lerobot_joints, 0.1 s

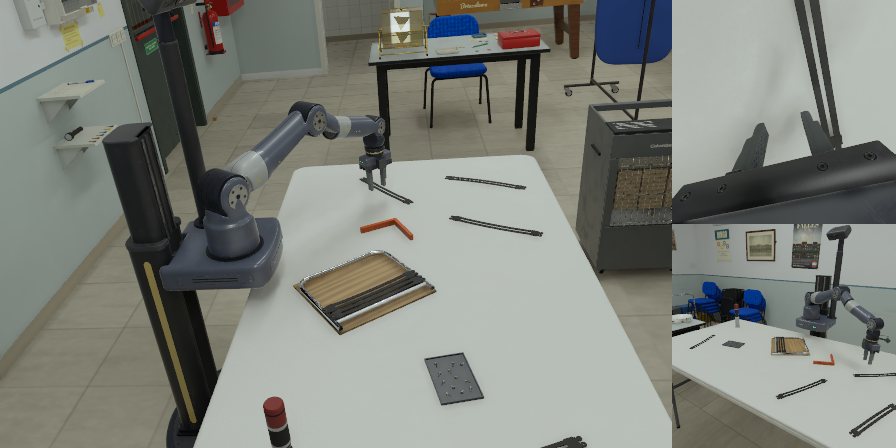R joints -55 80 27 0 73 107, 442 548 65, 0 0 -100, 78 62 0, 44. Torso joints 531. Base. Camera 558 -1405 986, -13 87 -48, 99 9 -10
{"j1.pos": -55.3, "j2.pos": 80.5, "j3.pos": 26.8, "j4.pos": 0.1, "j5.pos": 72.6, "j6.pos": 106.9, "grip.pos": 40, "t1.pos": 530.6, "forward.pos": 0.0, "left.pos": 0.0, "turn_left.pos": 0.0}

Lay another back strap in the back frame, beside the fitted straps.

{"j1.pos": -55.3, "j2.pos": 80.6, "j3.pos": 26.6, "j4.pos": 0.1, "j5.pos": 72.7, "j6.pos": 107.0, "grip.pos": 40, "t1.pos": 530.6, "forward.pos": -8.7, "left.pos": 36.1, "turn_left.pos": 0.0}
